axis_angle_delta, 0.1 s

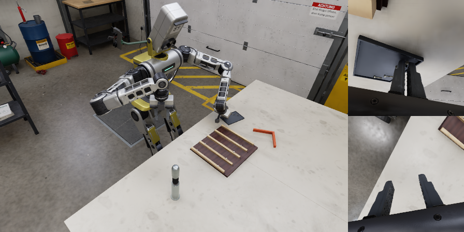R 328 -291 308, 0 0 -100, 76 65 0, 44. L 407 254 19, -7 57 -82, -100 2 10, 6. Base. Camera 929 -897 1011, -51 59 -63, 76 65 0

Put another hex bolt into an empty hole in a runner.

right position: 0.0 0.0 0.0
left position: -0.1 0.0 0.5; rotation: -0.67 0.73 -0.08 0.2; gripper: 0.0
